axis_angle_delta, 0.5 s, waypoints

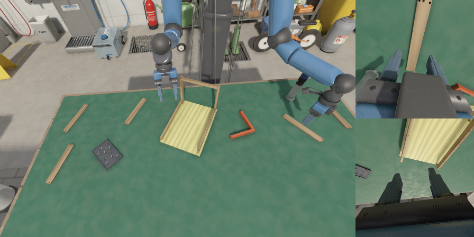R 527 -138 229, 35 13 -93, -34 94 0, 56. L 403 523 83, -1 0 -100, 79 -61 -1, 56. Base. Camera 1017 67 802, -55 -19 -81, -24 97 -6

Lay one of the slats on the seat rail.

right position: -0.1 -0.1 0.0
left position: 0.3 0.3 -7.1; gripper: 5.0
base: 0.0 0.0 0.0
